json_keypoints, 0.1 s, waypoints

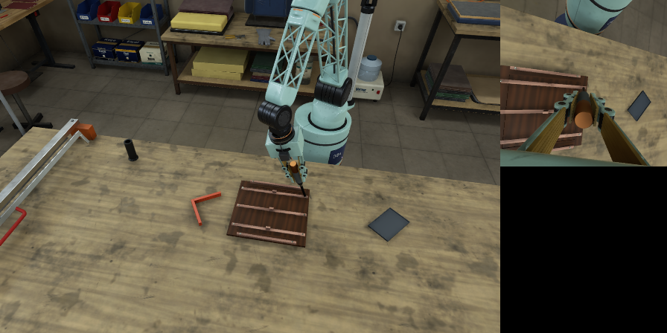R 256 -445 159, 14 30 -94, 75 59 30, 30. Base. Camera 856 -1169 1120, -56 45 -70, 63 78 0
{"arm": {"points": [239.3, -480.7, 272.0, 237.2, -459.4, 151.3, 274.6, -430.1, 166.1]}, "base": [0.0, 0.0, 0.000]}

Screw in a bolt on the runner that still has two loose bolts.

{"arm": {"points": [238.7, -481.2, 274.1, 247.6, -451.5, 157.7, 262.9, -439.5, 163.7]}, "base": [0.3, 0.5, 0.000]}
